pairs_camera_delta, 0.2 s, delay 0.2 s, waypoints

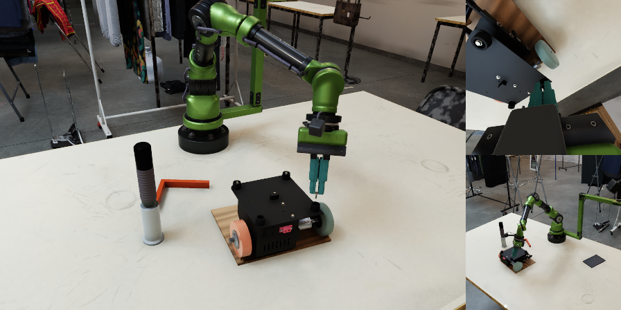R 176 68 751, -5 98 16, 98 8 -17, 6. Camera 557, 2 -87 -49

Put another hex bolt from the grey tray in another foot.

position x=-1 y=+4 z=-3 rotation rx=+0.3 ry=+0.2 rz=-0.2 grip=-6
